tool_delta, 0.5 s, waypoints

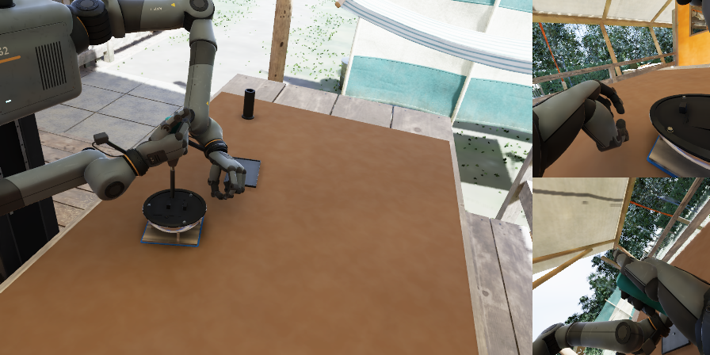R -157 457 924, 19 -33 93, 96 -15 -25, 0, tips 72 93 78, 24 39 90, 6 27 76, -12 26 70. L -41 662 886, 1 76 -65, -74 44 51, 1, tips 17 -34 107, 25 -59 109, 6 -44 75, -13 -40 67. Base. Camera 1478, 6 55 83, 99 -10 0

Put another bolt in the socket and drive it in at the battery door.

R502492500515502505500t494502501i500499492m500502493r500502493 L500500500500500500499t500500500i500500500m500500499r500500499 B500500500
